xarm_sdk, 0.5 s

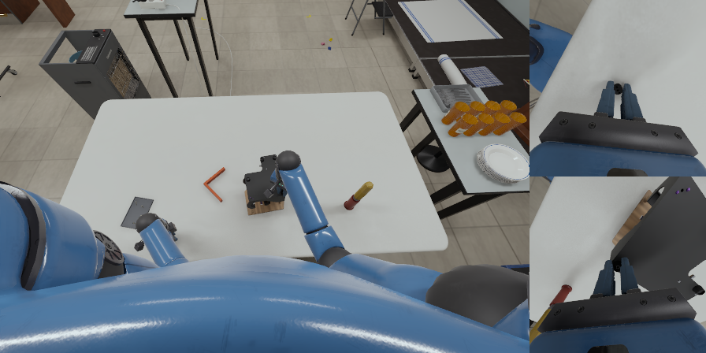R 446 -35 184, 1 0 -100, 45 89 0, 15. L 256 424 21, 0 1 -100, 78 62 1, 16. Base. Camera 93 6 977, 46 4 -89, 9 -100 0
right.set_servo_cartesian([446.5, -35.0, 183.8, -179.9, 0.4, 153.5])
right.set_gripper_position(139)
left.set_servo_cartesian([256.2, 424.3, 20.7, 179.6, -0.2, 128.3])
left.set_gripper_position(148)
base.move(0.0, 0.0, 0.0)

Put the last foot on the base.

right.set_servo_cartesian([446.7, -35.0, 184.1, -179.9, 0.3, 153.5])
right.set_gripper_position(256)
left.set_servo_cartesian([256.5, 424.4, 22.4, 179.7, -0.2, 128.4])
left.set_gripper_position(0)
base.move(-0.1, 0.1, 0.0)
